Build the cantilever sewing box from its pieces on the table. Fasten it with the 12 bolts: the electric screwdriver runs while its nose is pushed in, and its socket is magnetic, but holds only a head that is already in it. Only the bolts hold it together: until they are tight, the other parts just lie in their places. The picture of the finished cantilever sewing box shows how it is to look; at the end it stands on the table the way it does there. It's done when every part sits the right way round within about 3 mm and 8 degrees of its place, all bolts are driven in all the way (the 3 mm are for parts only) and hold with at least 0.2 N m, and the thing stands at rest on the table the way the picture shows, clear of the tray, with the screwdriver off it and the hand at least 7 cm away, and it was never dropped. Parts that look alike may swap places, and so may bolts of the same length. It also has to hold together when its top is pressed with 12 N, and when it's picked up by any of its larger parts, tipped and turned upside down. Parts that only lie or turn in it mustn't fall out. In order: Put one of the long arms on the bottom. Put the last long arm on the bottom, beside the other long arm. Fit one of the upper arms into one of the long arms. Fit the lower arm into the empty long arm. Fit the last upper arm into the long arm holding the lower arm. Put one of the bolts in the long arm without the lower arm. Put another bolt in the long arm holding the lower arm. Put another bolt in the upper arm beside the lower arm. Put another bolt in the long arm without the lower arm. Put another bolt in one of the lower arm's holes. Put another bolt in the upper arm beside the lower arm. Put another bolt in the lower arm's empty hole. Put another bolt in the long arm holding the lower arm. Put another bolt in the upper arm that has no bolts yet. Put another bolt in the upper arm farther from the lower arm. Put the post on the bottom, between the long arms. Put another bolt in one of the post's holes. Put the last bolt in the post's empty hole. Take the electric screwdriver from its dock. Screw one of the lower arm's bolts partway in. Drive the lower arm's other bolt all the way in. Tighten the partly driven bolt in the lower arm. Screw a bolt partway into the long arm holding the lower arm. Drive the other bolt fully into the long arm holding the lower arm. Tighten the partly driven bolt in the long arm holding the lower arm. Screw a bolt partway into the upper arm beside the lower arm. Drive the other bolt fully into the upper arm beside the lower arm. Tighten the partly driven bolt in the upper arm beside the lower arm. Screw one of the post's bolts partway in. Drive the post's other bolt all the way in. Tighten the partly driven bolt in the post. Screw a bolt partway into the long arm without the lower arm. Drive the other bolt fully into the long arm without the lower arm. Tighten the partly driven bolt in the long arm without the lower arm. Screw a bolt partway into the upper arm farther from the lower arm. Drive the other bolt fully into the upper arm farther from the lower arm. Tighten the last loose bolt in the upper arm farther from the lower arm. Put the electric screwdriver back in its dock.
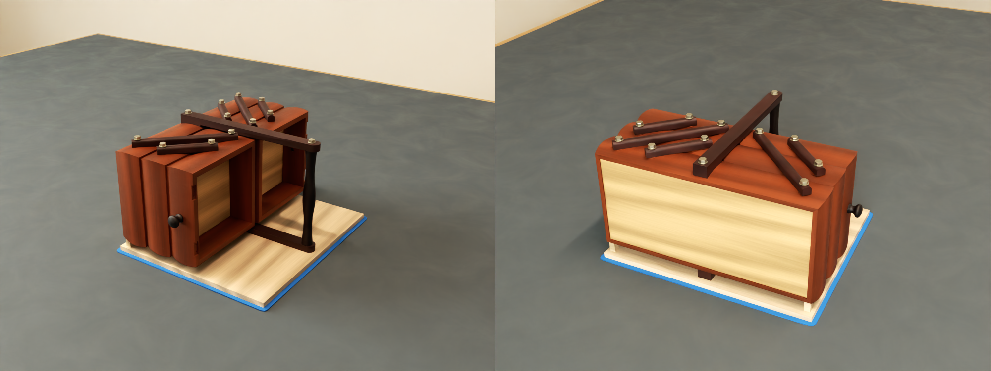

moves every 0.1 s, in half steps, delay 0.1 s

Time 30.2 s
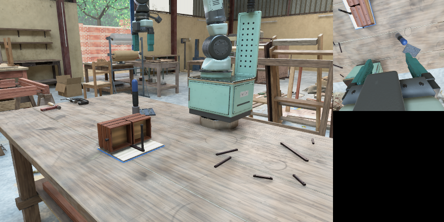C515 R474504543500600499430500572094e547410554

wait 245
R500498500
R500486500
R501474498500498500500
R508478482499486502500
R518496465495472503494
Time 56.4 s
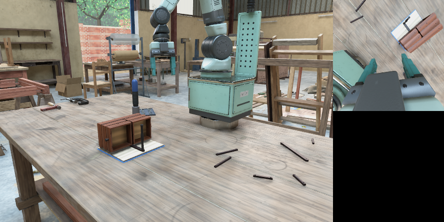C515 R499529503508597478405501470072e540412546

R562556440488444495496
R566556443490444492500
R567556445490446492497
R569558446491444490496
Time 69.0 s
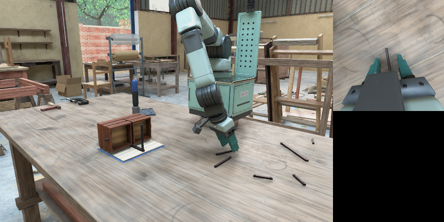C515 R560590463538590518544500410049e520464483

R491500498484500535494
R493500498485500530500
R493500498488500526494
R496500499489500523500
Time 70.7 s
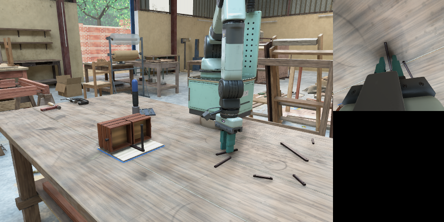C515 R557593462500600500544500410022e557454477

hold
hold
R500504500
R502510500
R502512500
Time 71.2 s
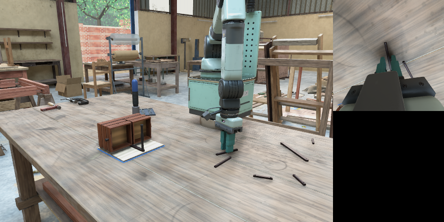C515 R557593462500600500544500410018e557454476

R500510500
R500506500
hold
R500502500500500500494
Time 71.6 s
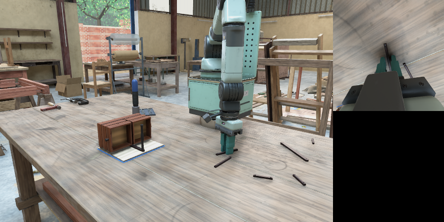C515 R557595462500600500544500410018e557456475

hold
hold
R500502500500500500496
hold
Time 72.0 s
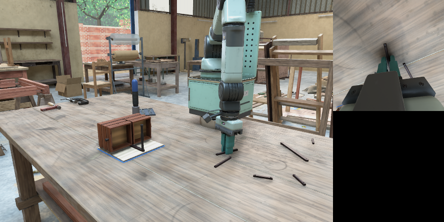C515 R557595462500600500544500410008e557456475

R500502500500500500497
hold
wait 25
R500498500
R500488500
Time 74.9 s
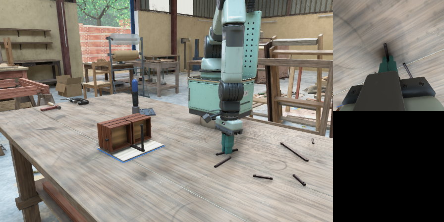C515 R557595462500600500544500410006e557456475

R498472500
R490454502
R478438503500502500500
R454434507500506500500
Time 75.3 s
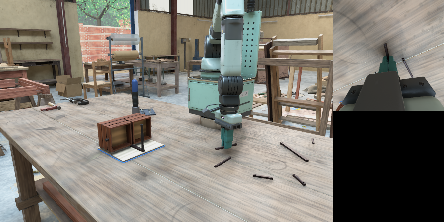C515 R555588462500600500544500410006e556451478

R432436508500508500500
R416442510500510500500
R412446511500510500500e438460550
R408450512502510500500
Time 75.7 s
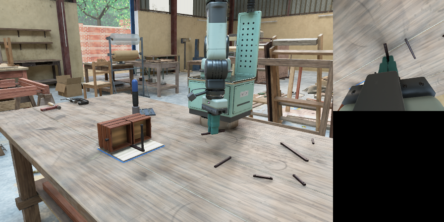C515 R541575464500600499538499407006e546440488

R406452512502512500500
R406454512500512500500
R404456511500512500500e455480546
R404462511500510500500
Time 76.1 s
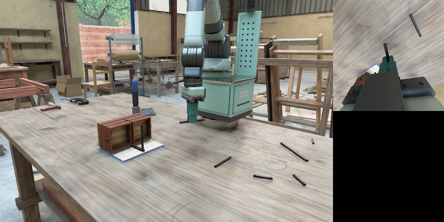C515 R521565467501600500530499405006e534434499

R403466509500512500500
R401468509500512500500
R400470510500512500500
R400476512500512500500
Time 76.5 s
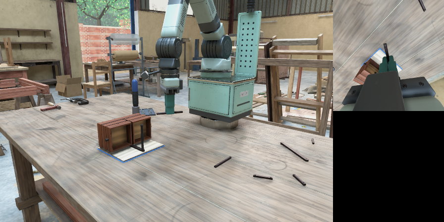C515 R501558469501600500522499402006e524432508

R398480512500512500500
R398484512500512502500
R400488512500512502500e463520509
R402492513500512500500
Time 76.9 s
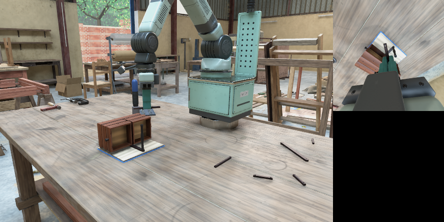C515 R479554471501600500514500401006e515434513

R412498511500510500500
R420502509500510502500
R428504507500508502500
R434508508500508500500
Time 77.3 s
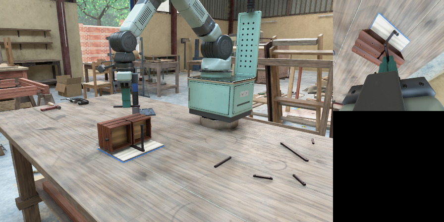C515 R461553473501600500506500400006e507440514

R446514505498506500500
R464524503498504500500
R480532503500502500500
R492532502
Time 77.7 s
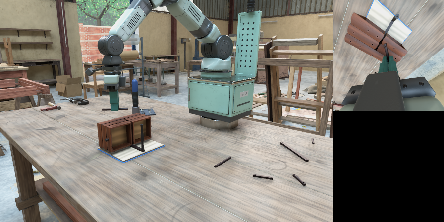C515 R451557474501600499502499400006e500446515

R496526501
R500520500
R500512500
R500506500
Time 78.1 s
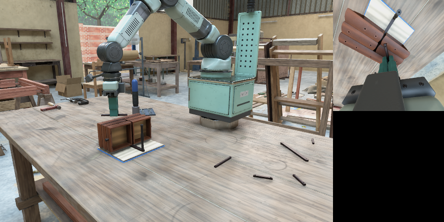C515 R450562474501600499502499400006e498450514

hold
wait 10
R500502500
R498510499
R498520499
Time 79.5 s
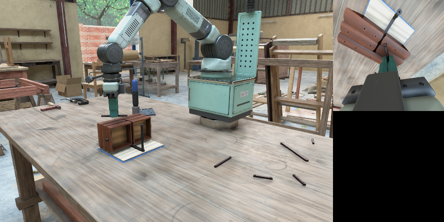C515 R450563474501600499502499400006e498450513

R498522499
R497518497
R498514499
R500510500
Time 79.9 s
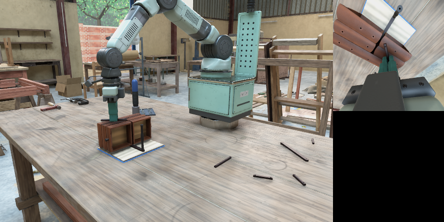C515 R450567474501600499502499400006e496453512

R500504500
R500504500
hold
hold
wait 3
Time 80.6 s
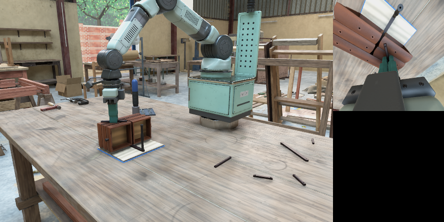C515 R450568474500600499502499400006e496454512

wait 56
R500502500500500500509
hold
hold
hold
R500500500
R500488500e507492496
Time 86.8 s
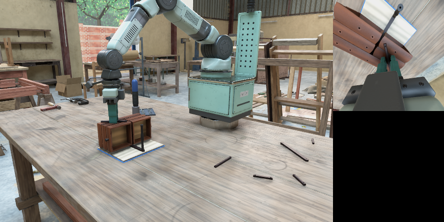C515 R450568474500600499502499400015e496454512

R504472499500498500503
R516454490500494500500
R531446482500490498508
R558458466501480496500
